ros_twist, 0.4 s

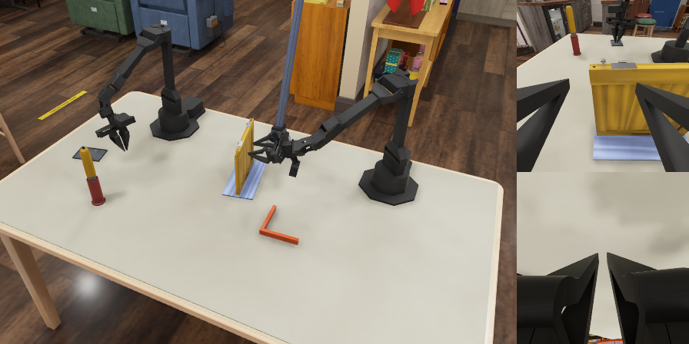R 364 -485 837, 10 36 -93, -94 34 2, 8. L 324 45 966, 21 -94 -28, -98 -19 -7, 64. Camera 1441 582 1843, -71 -33 -62, -43 90 0

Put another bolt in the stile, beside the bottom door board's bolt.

right_twist: {linear: {x: -0.015, y: -0.199, z: -0.025}, angular: {x: -0.55, y: -0.20, z: 1.09}}
right_gripper: {position: 0.008}
left_twist: {linear: {x: 0.000, y: 0.000, z: 0.000}, angular: {x: 0.00, y: 0.00, z: 0.00}}
left_gripper: {position: 0.064}
